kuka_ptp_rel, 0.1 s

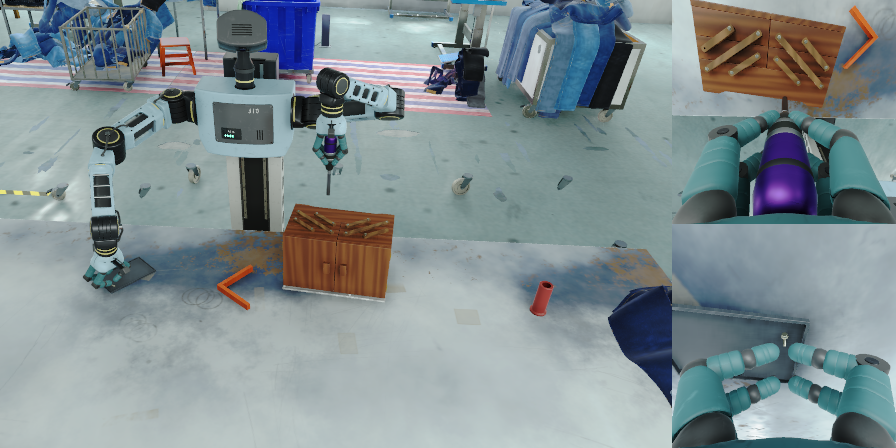R joints 81 37 -105 56 -92 80 -125, 556 -349 771, -13 -18 -97, 83 -56 -1, 7, tips 19 -12 109, 19 12 109, -19 12 109, -19 -11 109. L joints 127 63 -93 104 -66 114 -44, 403 291 1133, 0 1 -100, 0 -100 -1, 8, tips 18 12 130, 19 -12 130, -19 -5 128, -19 4 128. Torso joints 645. Base. Camera 1777 289 1832, -83 2 -56, -1 100 5

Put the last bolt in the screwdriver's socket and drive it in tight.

R: PTP_REL {A1 -0.18, A2 -0.13, A3 0.00, A4 -0.32, A5 0.00, A6 -0.15, A7 -0.15}
R: GRIP(6.4)
L: GRIP(0.0)
